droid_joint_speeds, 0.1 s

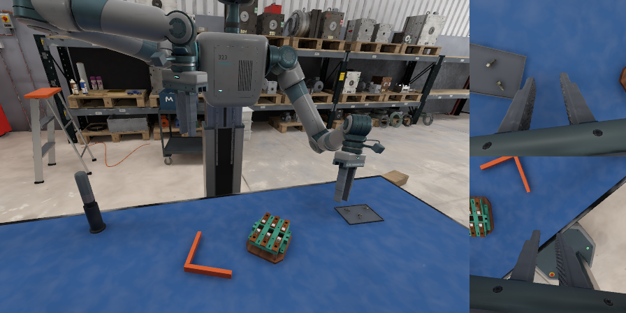R joints 113 50 -105 131 -77 82 127, 456 -229 338, 0 1 -100, -77 -64 0, 24. L joints 19 27 -9 114 -142 108 43, 573 289 99, 25 -16 -95, 29 -93 24, 38. Torso joints 772. Base. Camera 1069 -253 551, -86 24 -44, 25 97 4

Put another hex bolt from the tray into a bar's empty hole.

[0.00, 0.00, 0.00, 0.00, 0.00, 0.00, 0.00, 0.81, 0.20, 0.49, -0.54, -0.46, 0.36, -0.17, 0.45, 0.66, 0.001, 0.000, 0.000, 0.00]
